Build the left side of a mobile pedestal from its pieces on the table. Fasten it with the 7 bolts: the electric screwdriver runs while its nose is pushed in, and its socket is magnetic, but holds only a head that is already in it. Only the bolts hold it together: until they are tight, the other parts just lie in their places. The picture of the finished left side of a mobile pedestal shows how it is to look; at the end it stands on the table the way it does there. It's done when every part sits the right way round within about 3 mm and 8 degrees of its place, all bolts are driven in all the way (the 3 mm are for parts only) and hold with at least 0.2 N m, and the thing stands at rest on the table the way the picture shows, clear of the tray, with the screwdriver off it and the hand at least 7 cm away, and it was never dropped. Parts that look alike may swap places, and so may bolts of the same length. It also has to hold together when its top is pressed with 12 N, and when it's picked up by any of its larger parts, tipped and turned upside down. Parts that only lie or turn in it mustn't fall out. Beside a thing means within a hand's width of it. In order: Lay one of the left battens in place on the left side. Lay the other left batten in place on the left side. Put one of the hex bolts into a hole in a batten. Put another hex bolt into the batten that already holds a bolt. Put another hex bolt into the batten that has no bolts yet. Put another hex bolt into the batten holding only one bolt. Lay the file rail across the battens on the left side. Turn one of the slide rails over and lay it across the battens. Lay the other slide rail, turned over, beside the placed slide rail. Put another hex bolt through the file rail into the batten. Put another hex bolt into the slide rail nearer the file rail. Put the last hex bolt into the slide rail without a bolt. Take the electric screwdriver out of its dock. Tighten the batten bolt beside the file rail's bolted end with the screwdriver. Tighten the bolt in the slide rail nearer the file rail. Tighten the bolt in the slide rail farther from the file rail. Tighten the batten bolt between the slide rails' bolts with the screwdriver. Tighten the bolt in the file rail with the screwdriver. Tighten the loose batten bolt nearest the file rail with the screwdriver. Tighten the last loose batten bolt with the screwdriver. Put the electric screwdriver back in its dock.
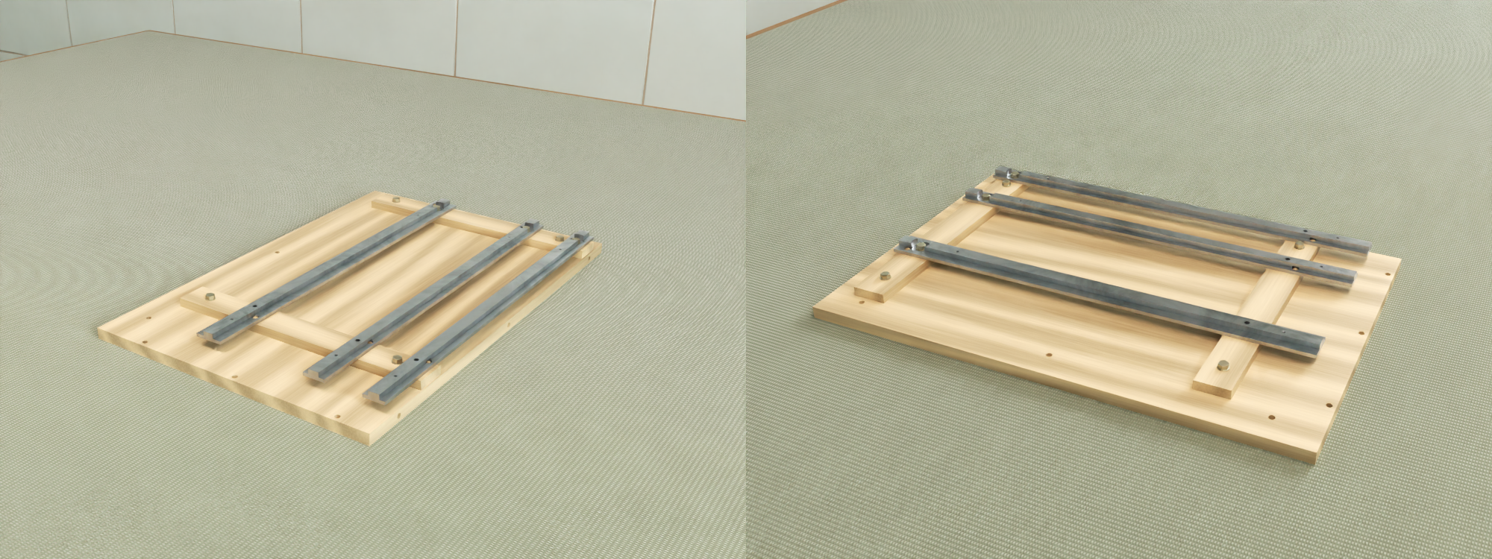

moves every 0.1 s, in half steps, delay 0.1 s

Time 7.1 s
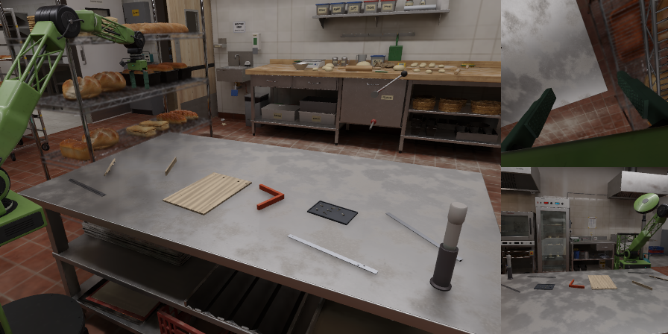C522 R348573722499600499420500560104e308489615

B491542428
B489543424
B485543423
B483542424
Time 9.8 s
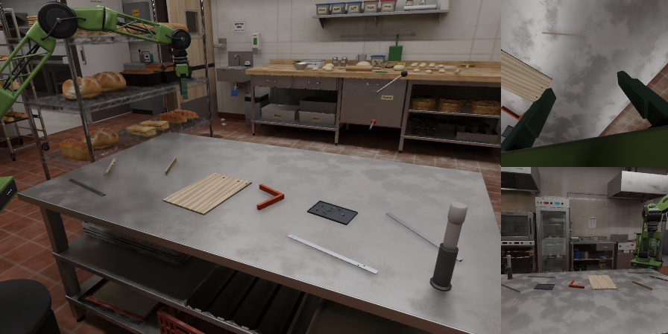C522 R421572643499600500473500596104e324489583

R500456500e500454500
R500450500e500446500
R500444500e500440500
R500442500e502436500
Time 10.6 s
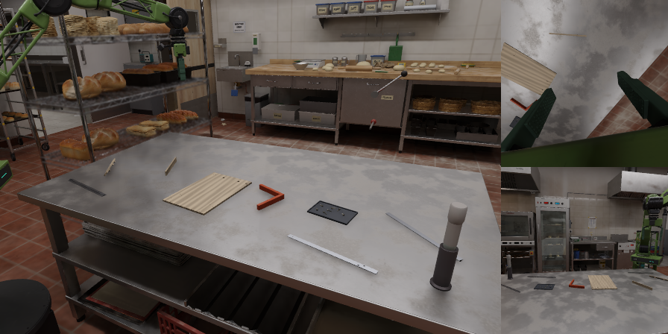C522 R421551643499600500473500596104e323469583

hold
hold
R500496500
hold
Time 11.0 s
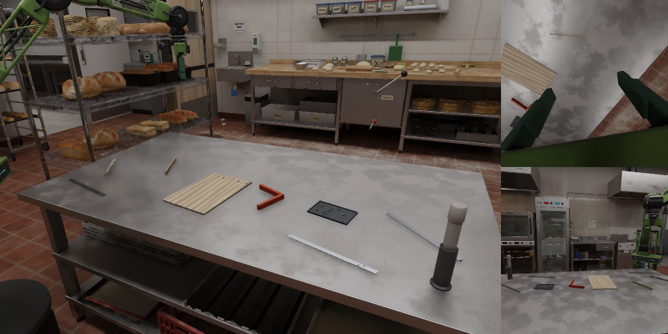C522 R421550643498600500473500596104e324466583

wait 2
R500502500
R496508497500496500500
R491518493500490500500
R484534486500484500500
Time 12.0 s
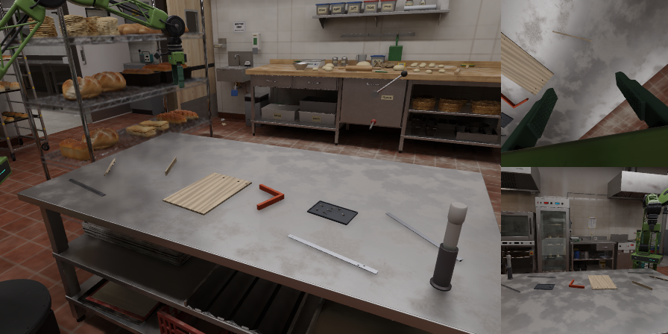C522 R416562638499600500455500589098e321463581

R463576464500464500494
R465576465500464500500
R467578465500466500500
R469578465500466500500
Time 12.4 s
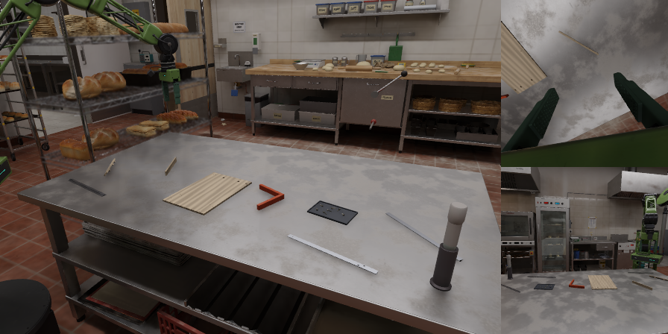C522 R408579631499600499432500573092e320461578

R466574467500464500493
R468576469500464500500
R468578469500464500500
R468578467500464502500
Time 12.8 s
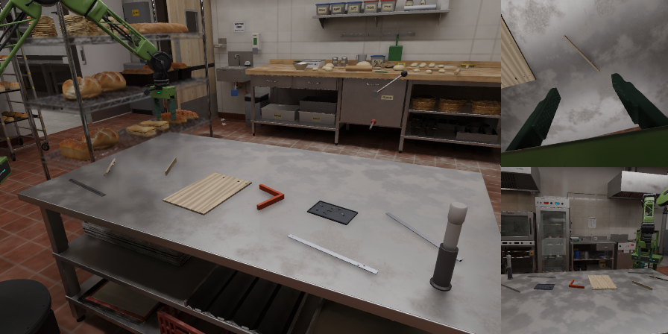C522 R400596623499600499415500552085e321461577

R469576465500464500491
R469576465500464500500
R469574465498466500500
R474566470498470500500
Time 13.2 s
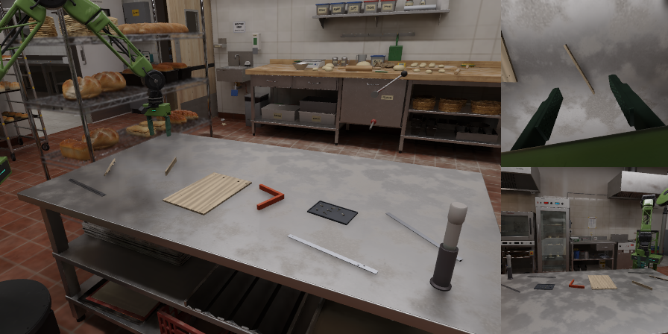C522 R393614616499600499403499526077e325465578

R479552477500476500500
R484534484500484500500
R489522490500490500500
R494510497
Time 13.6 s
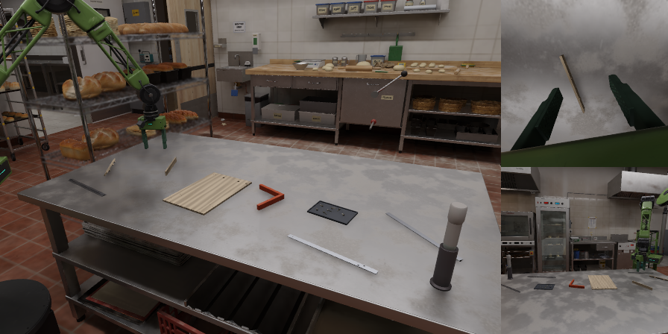C522 R388626610500600499400500508076e329468578

hold
R500500500
hold
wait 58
R500500500500500500495
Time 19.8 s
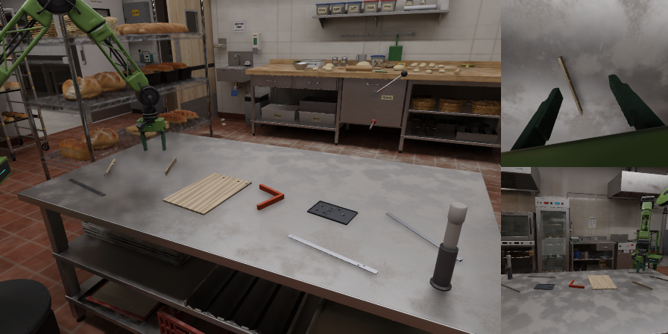C522 R388627610500600499400500506076e330468578

R503506505
R507512509500500500488
R516522516
R527532524500500500481
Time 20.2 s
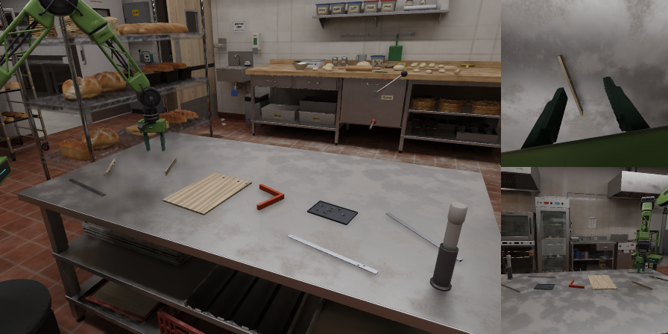C522 R389629611500600499400500506059e331470579

R534544531
R538552534500498500482
R536552531
R531552527500500500497
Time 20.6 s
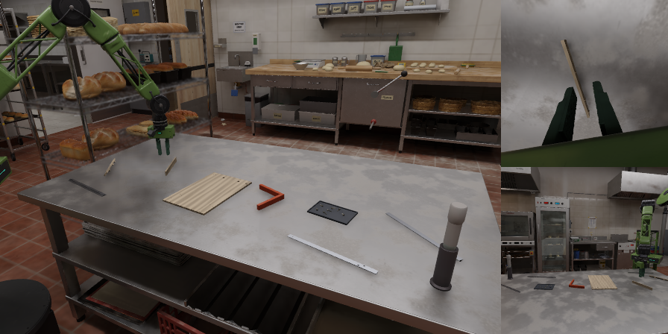C522 R396639618499600498400499505029e338479585

R522546519
R512538512
R507524507
R502516502
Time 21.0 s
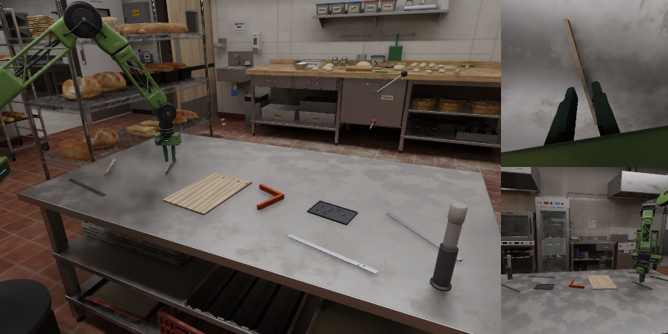C522 R400648621499600498400499505024e344489589

R500510500
hold
hold
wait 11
R500504500
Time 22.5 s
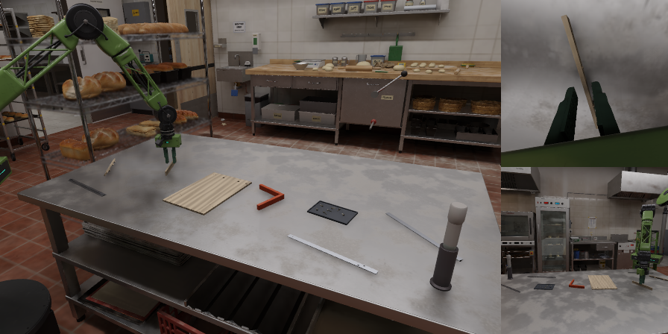C522 R401650622499600498400499505024e345491590

R498510500500500500494
R498516502
R500516502500500500495
R504512501
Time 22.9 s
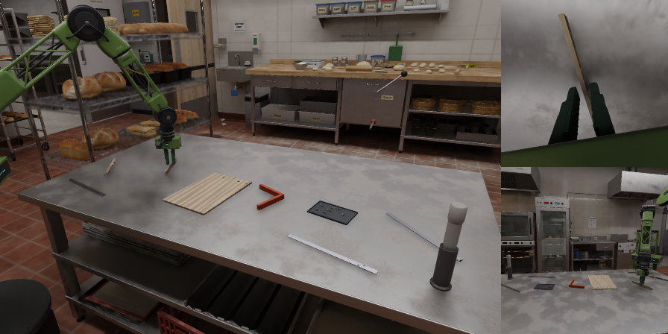C522 R400653622499600498400499505014e346492591

R506506499
R508502499
R508500499
R508500501
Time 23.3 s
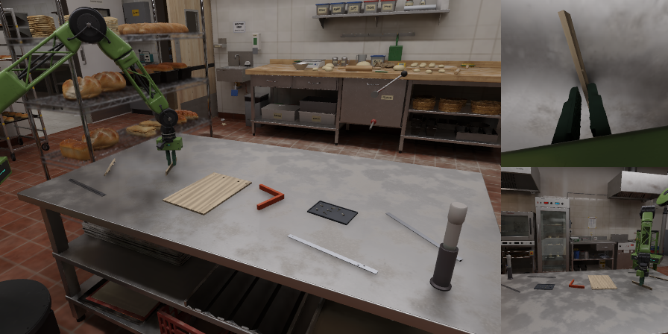C522 R402654622499600498400499505013e347493591

R506500501500500498505
hold
R498498500500500500512
R496498499
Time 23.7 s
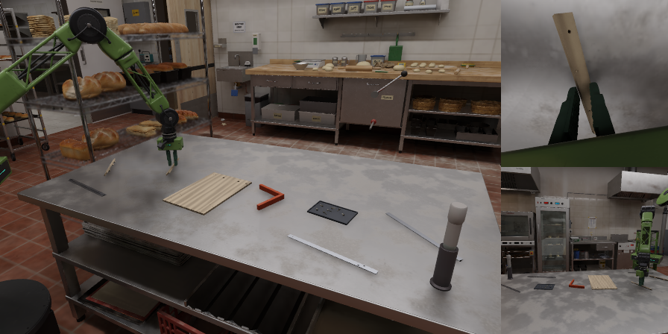C522 R403654622500600498400500505025e347494591

R496498499500500500512
hold
hold
R502500500
hold
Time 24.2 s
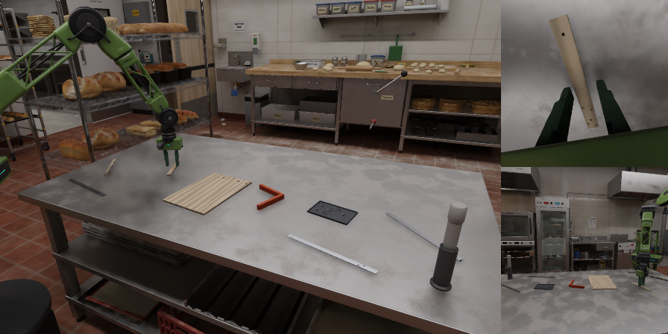C522 R402653622500600498400500505037e347493591

hold
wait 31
R500500498
R501500494500500500493
R503500490
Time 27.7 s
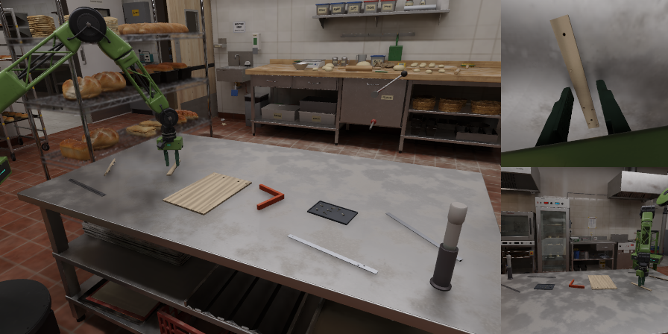C522 R402653621500600498400500505036e347493591

R504502488
R504504486
R504504488
R501504492
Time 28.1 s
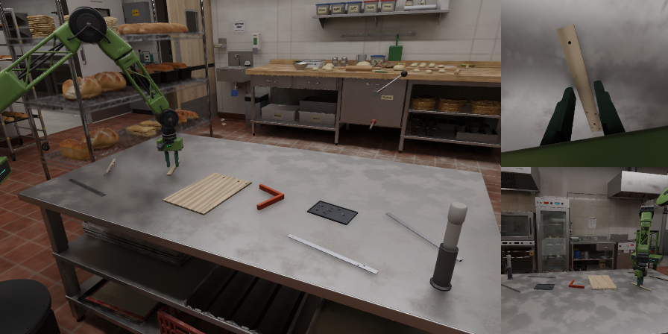C522 R403654619500600498400500505030e348493589

R501506496
R500508500
R500508500
R500504500
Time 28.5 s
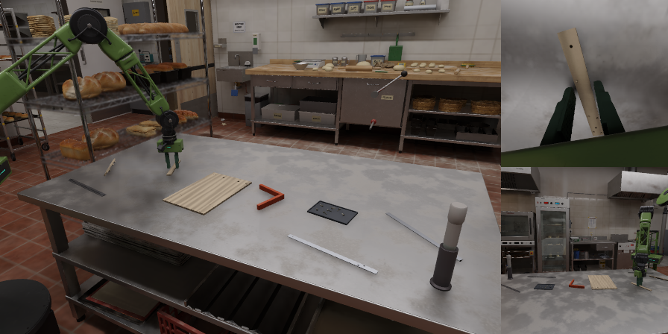C522 R403655618500600498400500505030e348494589

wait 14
R500500500500500500497
R500502500
R500504500500500500480
hold
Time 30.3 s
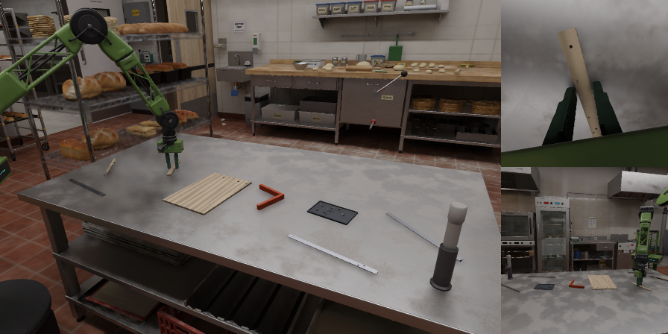C522 R403656618500600498400500505028e349494589

R500502500
hold
hold
hold
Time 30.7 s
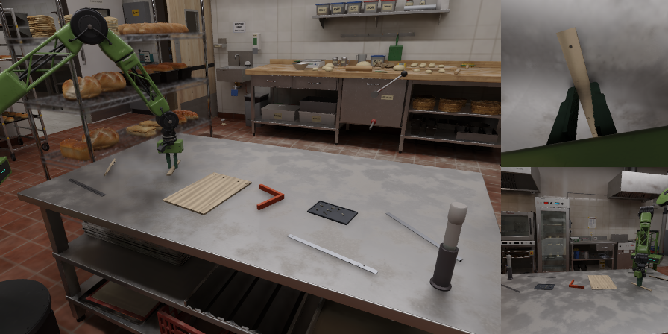C522 R403656618500600498400500505020e349495589

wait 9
R500500500
R500494500
R500484500
R500468500
R500456500500502500500
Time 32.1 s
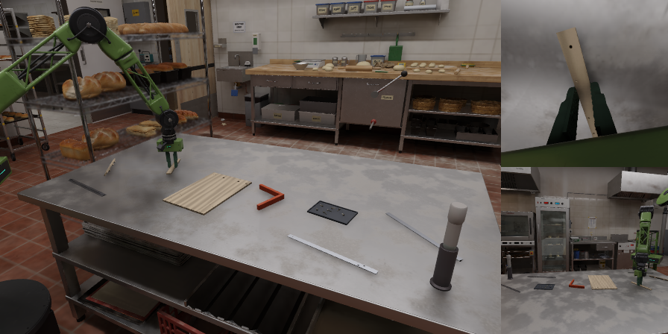C522 R403653618500600498400500505020e348493588

R503448494500506500500
R506450485500514500500
R513462467500528500500
R519474450500542502500
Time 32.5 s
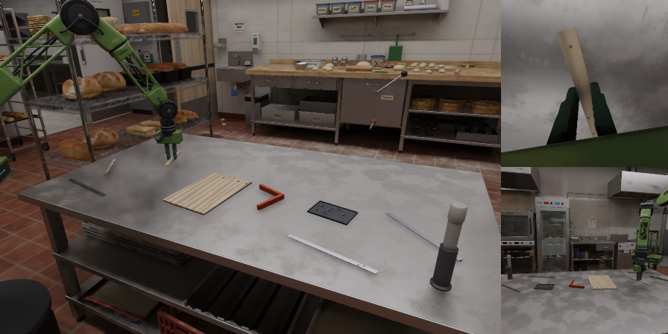C522 R404643616500600499401500514020e344486585

R526488431500554502500
R529498423500560500500
R529502421500564500500
R529502423500566500500
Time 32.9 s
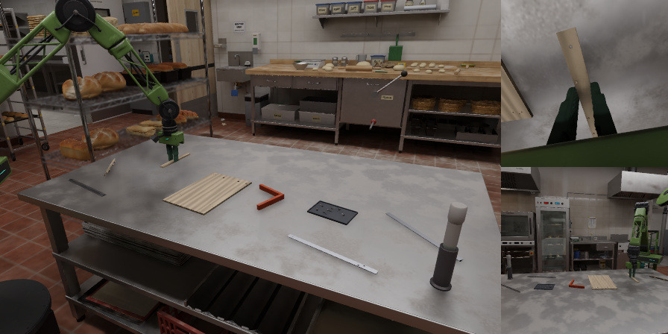C522 R410640600499600499415499553020e346484575

R529502421500564500500
R530500419498564500500
R531498420498566500500
R531500422500566498500
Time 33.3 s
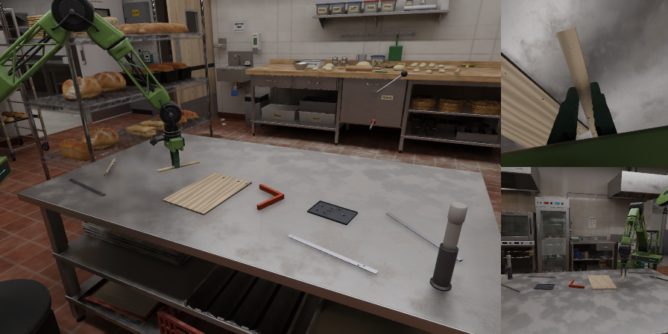C522 R417641583498600499452500588020e351484563

R531500424500564498500
R529498423500564500500
R529498421500564500500
R531498422500564500500
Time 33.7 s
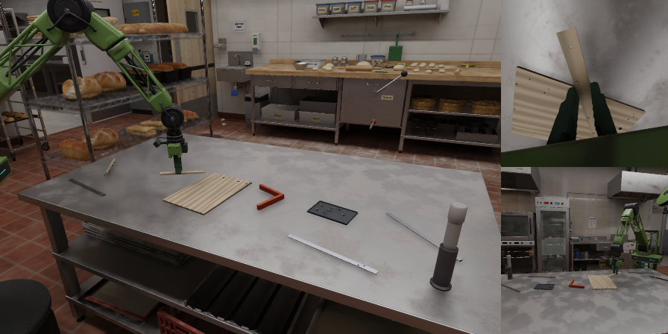C522 R424640566499600501501499600020e355484552

R531502424498564500500
R526506429498558500500
R520508444500548500500
R515510462500534500500
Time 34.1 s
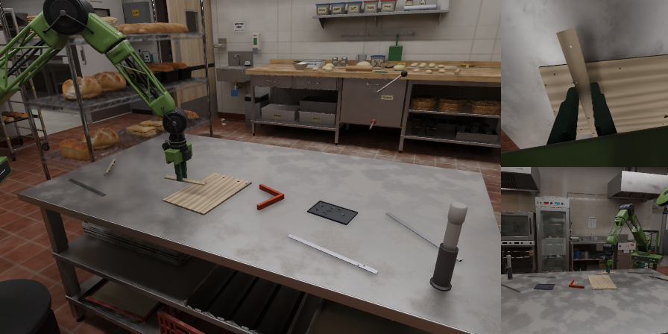C522 R430641549499600501546500589020e358486540

R509512479500520500500
R505510491
R502504498500502500500
hold
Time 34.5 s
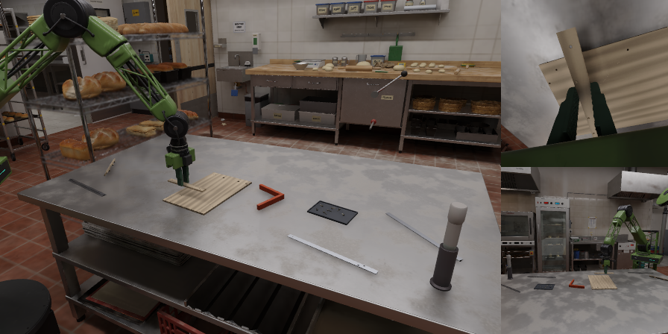C522 R432643545499600501557500582020e360488537

R500500500
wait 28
R500500498
R503502496
R507508491
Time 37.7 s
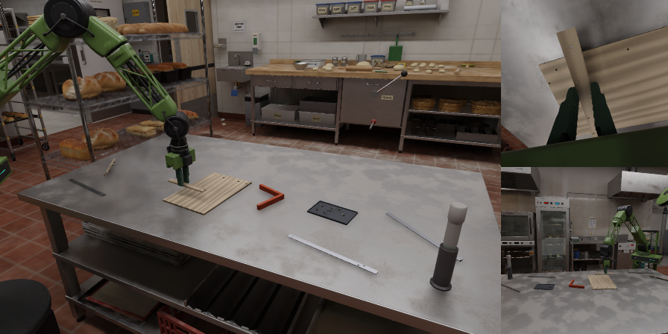C522 R432643545499600501557500582020e361488536

R510514485500498498500
R511516481
R509514481498498500500
R506512487
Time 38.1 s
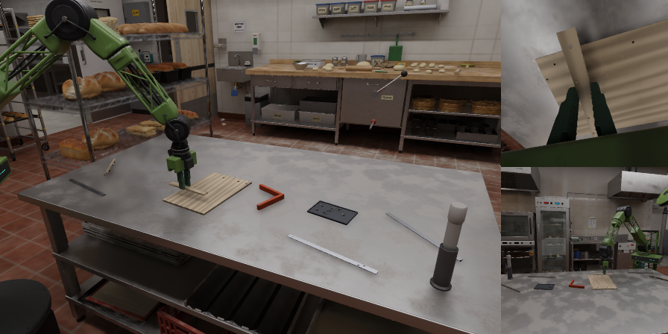C522 R434646542499600501557499582020e362491535

R505508493
R503502494
hold
R500500500
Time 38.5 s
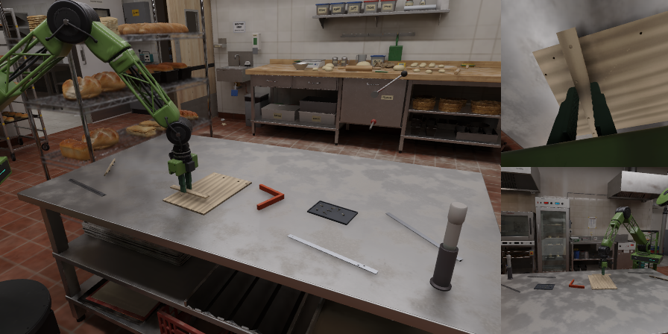C522 R435648539499600500556500583020e364492533

hold
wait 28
R505500497
R509502495
R516504490
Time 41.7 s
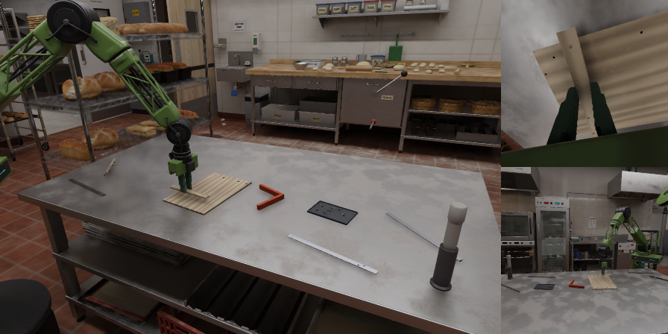C522 R435648539499600500556500583020e364493533

R522506485
R523510483
R520514485500498498500
R516514490
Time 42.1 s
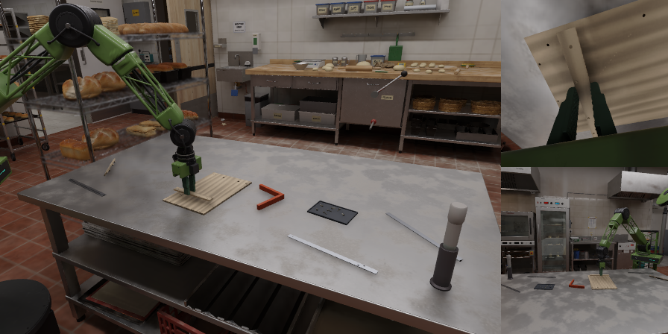C522 R439649536499600500556500583020e366496531

R507516495
R502516498
R500514498
R500510500
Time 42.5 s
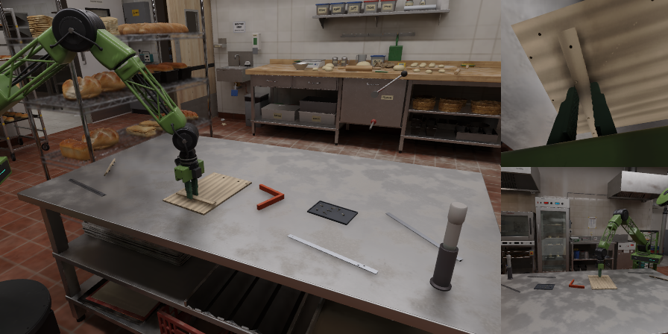C522 R441653535500600500555500583020e368499530

R500506500
R500506500
R500506498
hold
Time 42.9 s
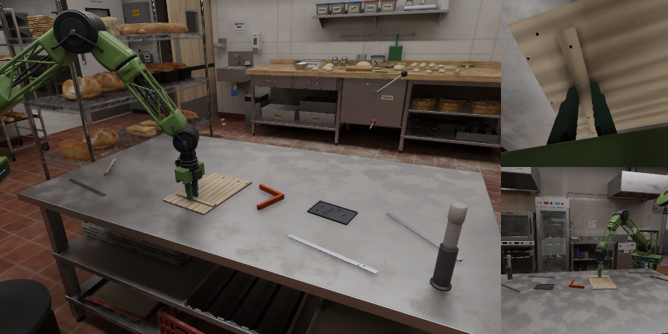C522 R441654535499600501555499583020e369500530

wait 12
R500502498
R500500500
hold
R500500498500500500514
R500500498500500500506
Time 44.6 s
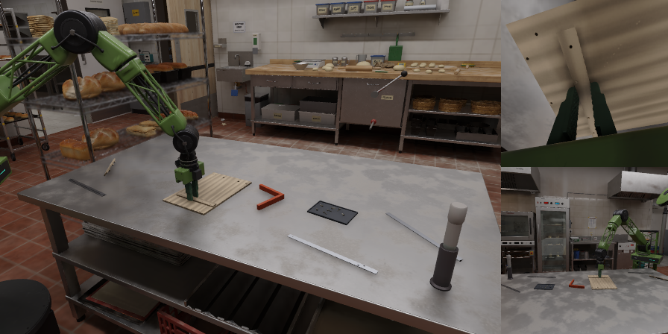C522 R442654535500600501555500583020e369500530

hold
hold
R500498500
R500494502
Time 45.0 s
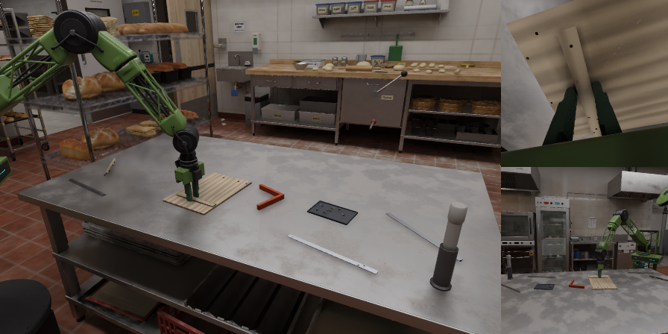C522 R442654535500600501555500583026e369500530

R498490502
R494480503
R489468507500500500506
R482454514
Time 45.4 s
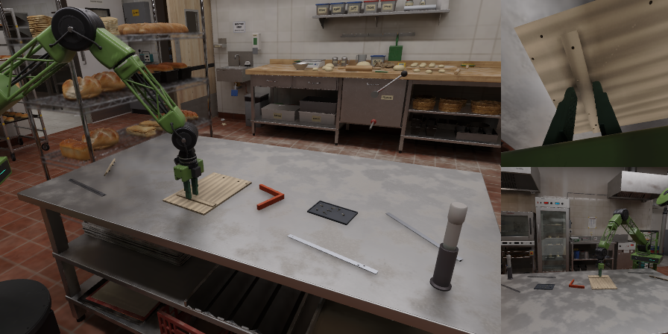C522 R441650535500600501555500583026e367498530

R475446521500500500512
R471448522
R469458520
R476470515
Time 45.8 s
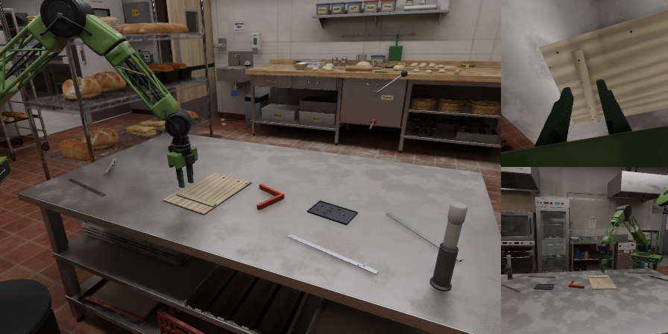C522 R435640540500600501555499583038e361488533

R485480508
R494492503
hold
hold
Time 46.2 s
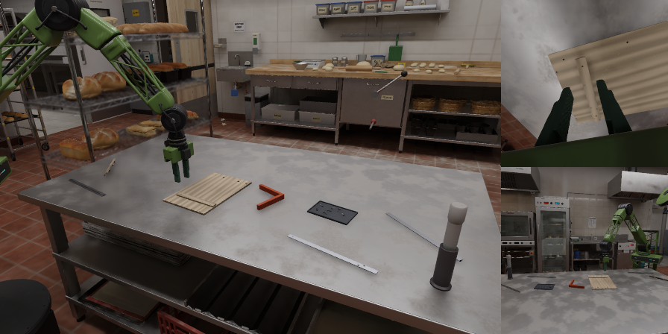C522 R432636541500600501555500583038e357483534

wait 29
B498502499
B493507497
B485514493
B476521490
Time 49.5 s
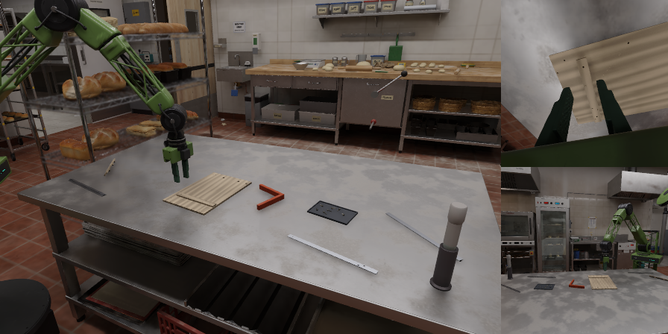C522 R431636541500600501556500583038e355484534

B469528487
B464533484
B458536482
B454539480
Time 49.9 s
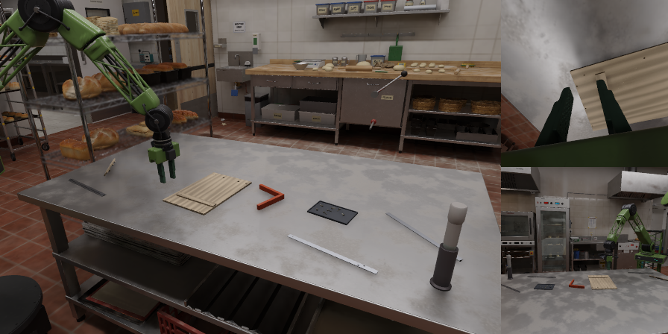C522 R416636541500600501559500581038e340484536

B451541479
B449540479
B449539479
B451537480
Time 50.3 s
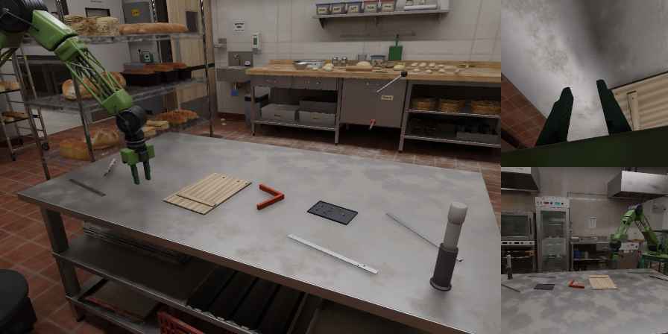C522 R391636539500600501564500577038e316484539

B454534481
B458529483
B464524486
B471519489
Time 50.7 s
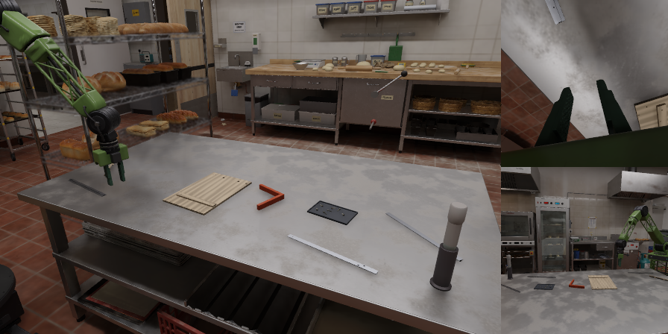C522 R368636537500600501568500573038e293483542

B479513492
B489507495
hold
hold
